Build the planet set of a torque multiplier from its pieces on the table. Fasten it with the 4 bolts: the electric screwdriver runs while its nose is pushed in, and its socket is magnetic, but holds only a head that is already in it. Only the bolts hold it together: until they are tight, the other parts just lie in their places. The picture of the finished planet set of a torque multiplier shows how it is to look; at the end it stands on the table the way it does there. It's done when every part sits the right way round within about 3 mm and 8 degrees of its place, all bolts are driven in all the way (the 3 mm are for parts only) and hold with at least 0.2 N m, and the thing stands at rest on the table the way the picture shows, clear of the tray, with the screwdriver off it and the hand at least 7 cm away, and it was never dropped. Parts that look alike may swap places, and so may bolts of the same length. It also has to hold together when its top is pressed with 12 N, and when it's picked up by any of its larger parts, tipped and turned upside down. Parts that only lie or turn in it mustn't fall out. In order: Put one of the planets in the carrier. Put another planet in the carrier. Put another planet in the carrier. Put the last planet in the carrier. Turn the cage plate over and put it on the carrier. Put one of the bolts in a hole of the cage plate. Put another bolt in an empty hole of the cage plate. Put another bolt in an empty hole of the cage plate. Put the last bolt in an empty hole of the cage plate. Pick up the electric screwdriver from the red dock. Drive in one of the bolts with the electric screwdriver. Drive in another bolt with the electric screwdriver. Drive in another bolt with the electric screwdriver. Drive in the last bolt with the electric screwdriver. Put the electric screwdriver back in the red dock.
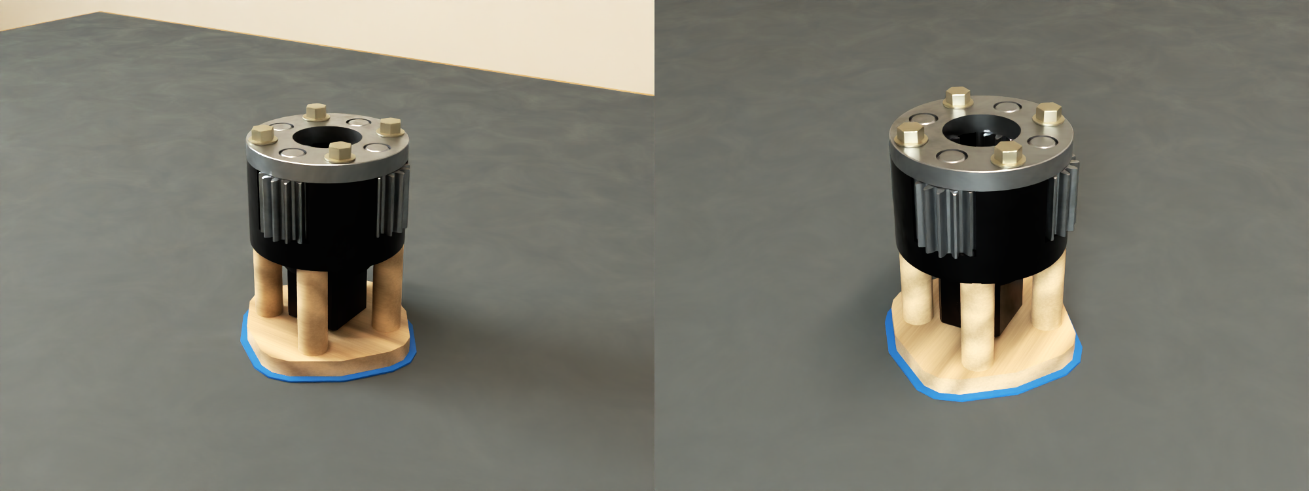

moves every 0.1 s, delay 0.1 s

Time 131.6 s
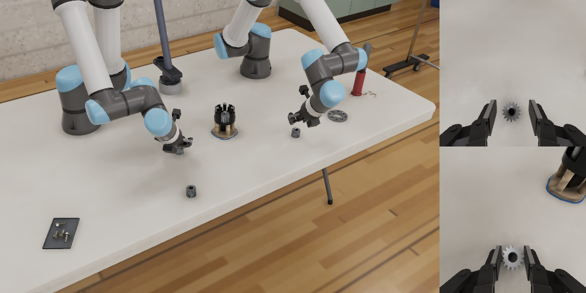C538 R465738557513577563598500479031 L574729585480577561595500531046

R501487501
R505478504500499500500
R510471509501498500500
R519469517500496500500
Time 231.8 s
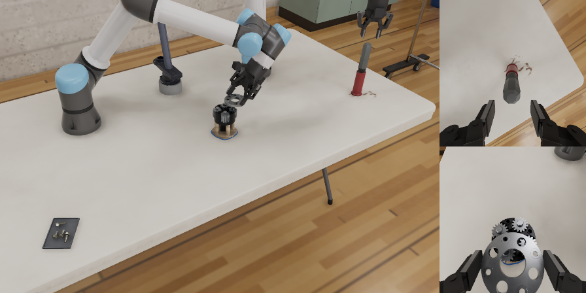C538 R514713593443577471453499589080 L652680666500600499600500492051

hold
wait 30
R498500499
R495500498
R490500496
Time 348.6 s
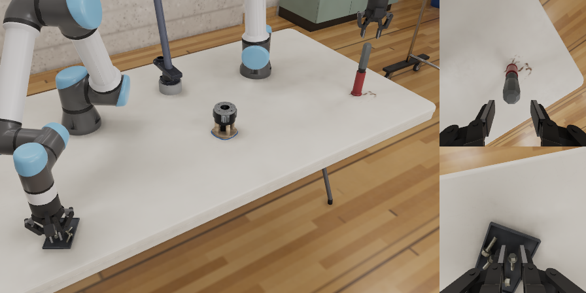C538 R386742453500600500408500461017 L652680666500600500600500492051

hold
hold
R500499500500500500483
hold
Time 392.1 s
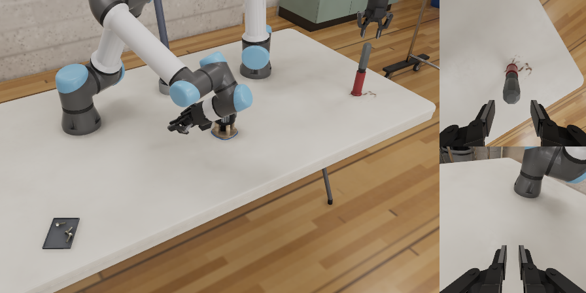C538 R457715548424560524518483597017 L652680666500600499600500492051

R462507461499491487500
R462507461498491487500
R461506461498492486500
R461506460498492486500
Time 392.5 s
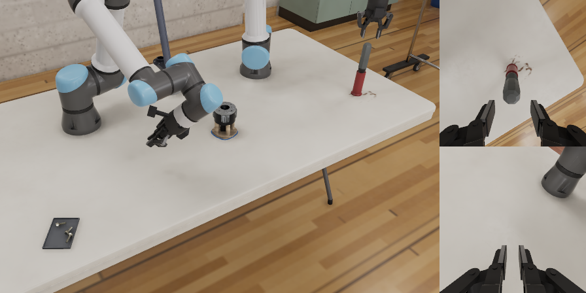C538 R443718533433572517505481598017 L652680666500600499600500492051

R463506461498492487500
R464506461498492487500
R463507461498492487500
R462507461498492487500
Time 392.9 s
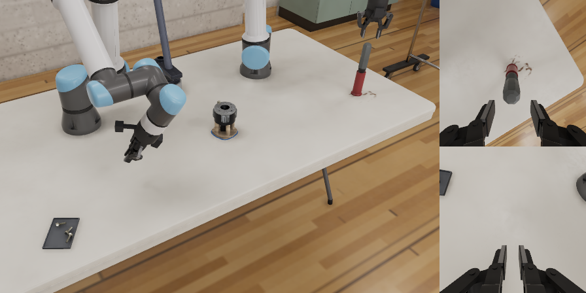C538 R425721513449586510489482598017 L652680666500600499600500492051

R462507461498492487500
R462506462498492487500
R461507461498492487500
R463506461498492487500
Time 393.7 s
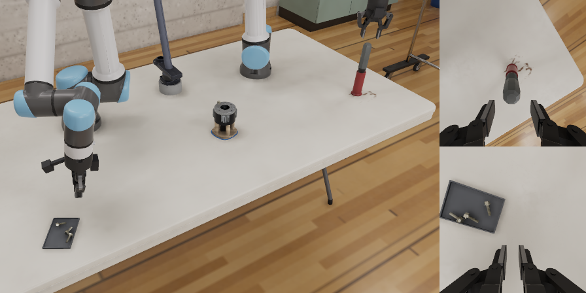C538 R393727479484599502463492593017 L652680666500600499600500492051

R469511468499494489500
R476516475499495492500
R486517486499497495500
R494514494
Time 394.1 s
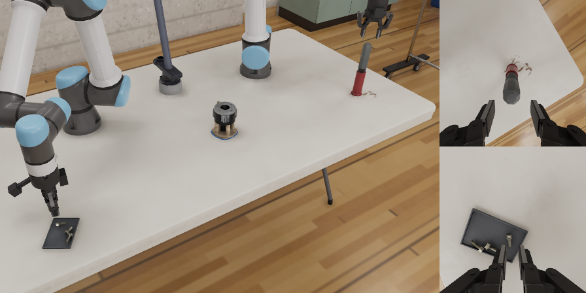C538 R381732466499600501455499589017 L652680666500600499600500492051

R499509499
R500504500
hold
L500500500
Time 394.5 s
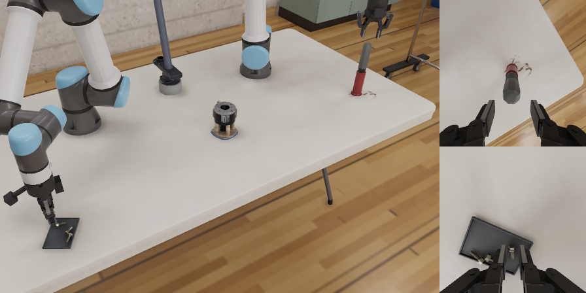C538 R380736465500600500455500589017 L652680666500600500600500492051

hold
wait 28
R500503499500499500500
R500506499500497500500
R499511499500496500500
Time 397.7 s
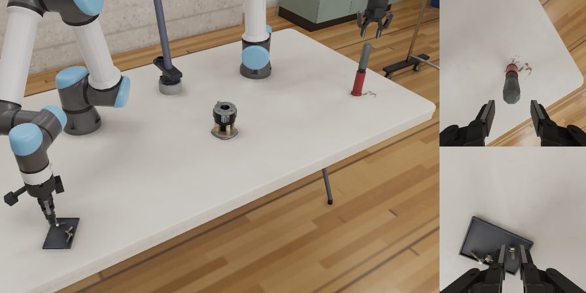C538 R381736465500600500454500589017 L652680666500600500600500492051

R499514499500497500500
R500513500
R500508500
R500504501
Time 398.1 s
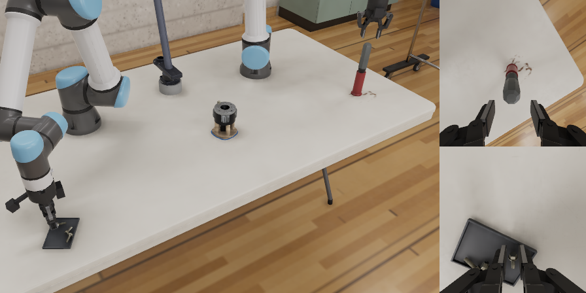C538 R380741465500600501451499587017 L652680666500600500600500492051

hold
hold
hold
R500500500500500500483
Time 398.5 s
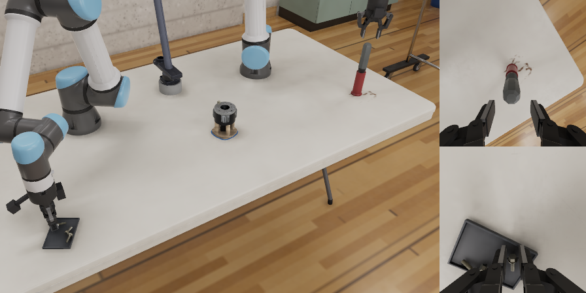C538 R380742465500600500451500587017 L652680666500600500600500492051

hold
hold
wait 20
R500493500
R501485500
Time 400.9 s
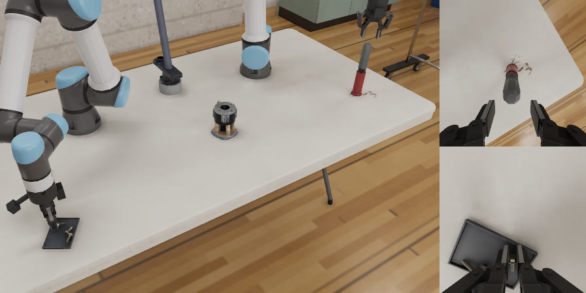C538 R380742465500600501451499587010 L652680666500600500600500492051

R506478506500501502500
R513476514502504504500
R524479522503507508500
R533487530505510511500
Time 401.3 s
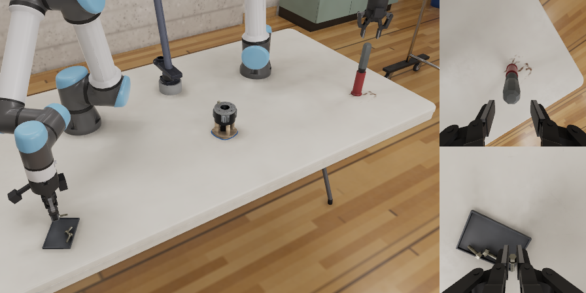C538 R384732469496600501455497589010 L652680666500600500600500492051

R537491535505512512500
R538493536505512512500
R538492535506511512500
R539491535506512512500
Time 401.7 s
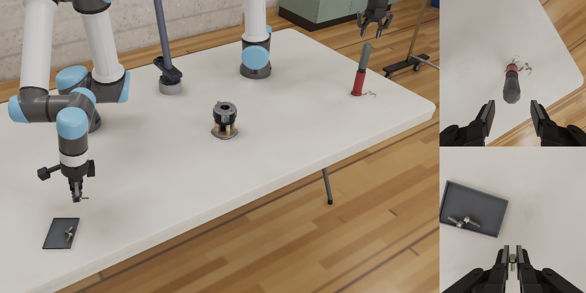C538 R400728485479597509472485595010 L652680666500600500600500492051

R539491535505512512500
R539491535505512512500
R538491536506512511500
R539491537506512511500
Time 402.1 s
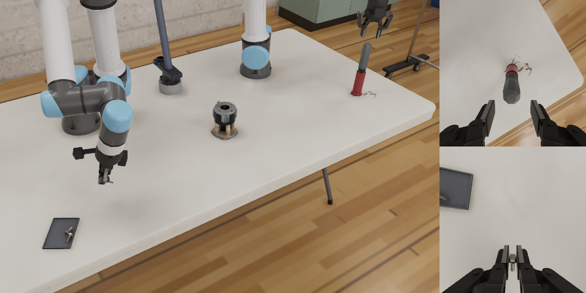C538 R416724500464591520492476597010 L652680666500600500600500492051

R539492537506512512500
R538492536506512512500
R538491536506513512500
R539491537506513512500
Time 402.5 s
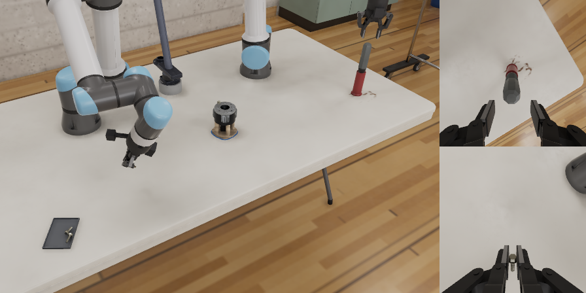C538 R432720516453582532514470595010 L652680666500600500600500492051

R540491537506513512500
R540491537506513512500
R541491537506513512500
R540492536506512511500
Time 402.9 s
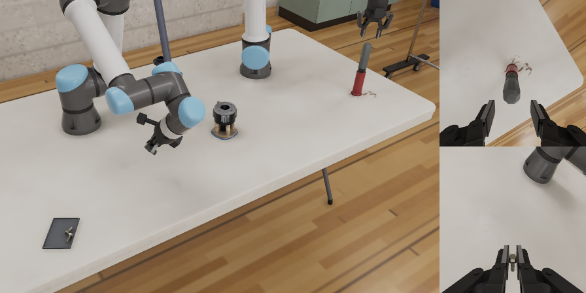C538 R449716533446570546536470588010 L652680666500600500600500492051

R540492536507512511500
R540492537507513512500
R540492537506513513500
R539491536506513512500
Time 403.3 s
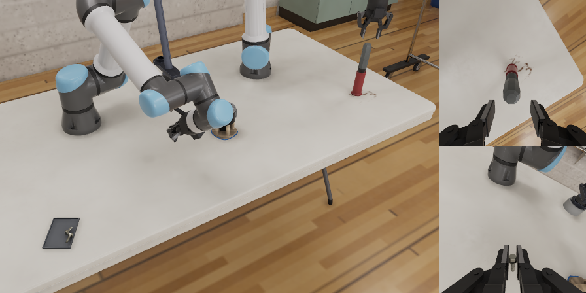C538 R465712549444557560555472578010 L652680666500600500600500492051

R540491536506513512500
R540491536506513512500
R540492535506513512500
R540492535506513512500
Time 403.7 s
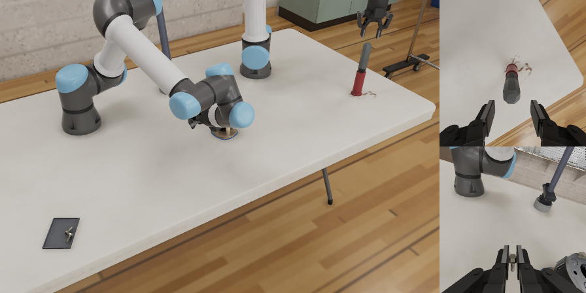C538 R480708563446545571571478567010 L652680666500600500600500492051

R541492536506514512500
R540492536505513512500
R540492536506513512500
R539492535506513511500
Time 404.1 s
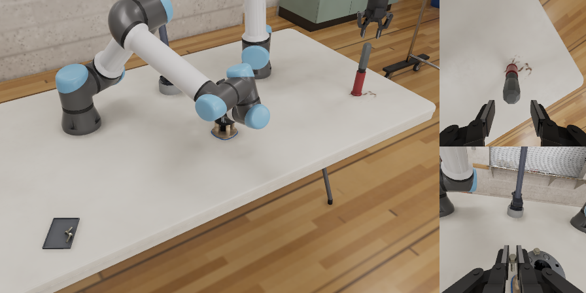C538 R499704581454529584586490550010 L652680666500600500600500492051

R534498529505511510500
R526505522504509508500
R515510513503506505500
R506511505
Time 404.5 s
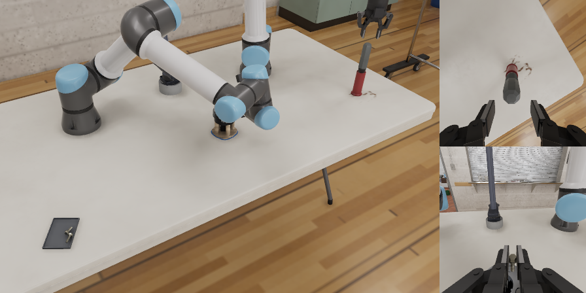C538 R511704593463519591592500538010 L652680666500600500600500492051

R502509501
hold
hold
hold
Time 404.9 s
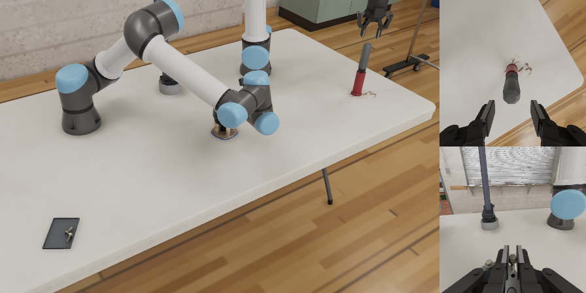C538 R512706594464518592593500537010 L652680666500600500600500492051

hold
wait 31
R500503500
R500505500501500500500
R501505500
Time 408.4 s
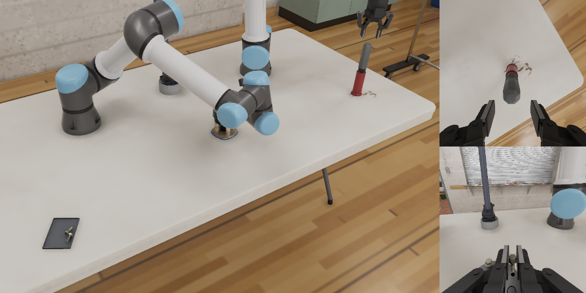C538 R512708594464517592593500537010 L652680666500600500600500492051

R501504499501500500500
hold
hold
hold
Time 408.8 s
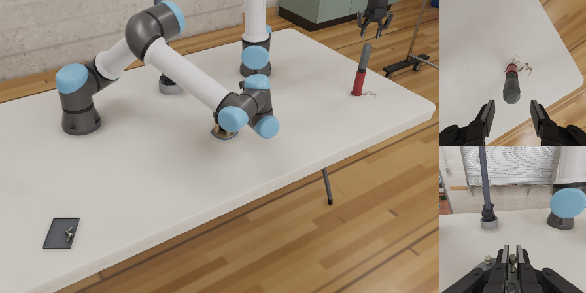C538 R512709593464517592593500537010 L652680666500600500600500492051

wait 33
R499500501
R499501501
R500503500
R500504500
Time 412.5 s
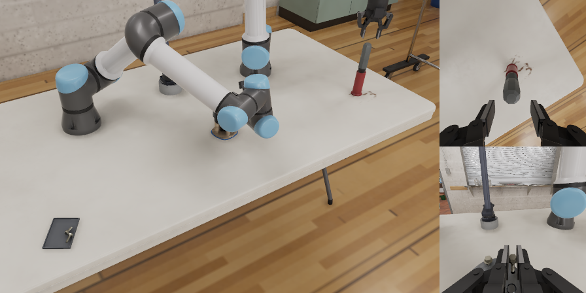C538 R512709593464517592593500537010 L652680666500600500600500492051

R500505500
R500506500
R500506501
R500505500
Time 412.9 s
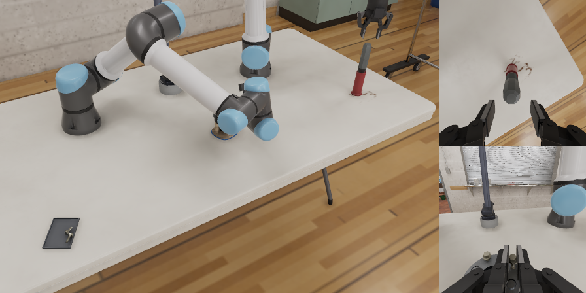C538 R512712594464517592593500537010 L652680666500600500600500492051

R500505500
R500505500
R500504500
R500503500
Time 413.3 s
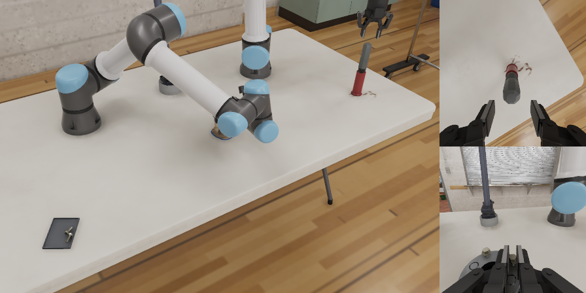C538 R512714593464517592593500537010 L652680666500600500600500492051

hold
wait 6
R500502500501500500514
R500501501501500500506
R500499501
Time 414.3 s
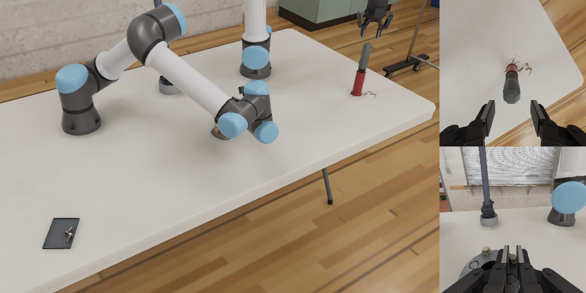C538 R512714593464516592593500537025 L652680666500600500600500492051

hold
hold
hold
hold
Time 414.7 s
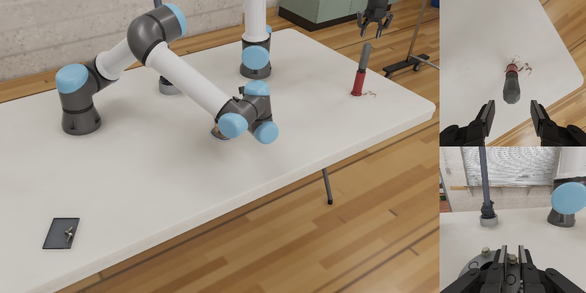C538 R512714594464516592593500537016 L652680666500600500600500492051

hold
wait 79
R500498500
R500493500
R498488498499501500500
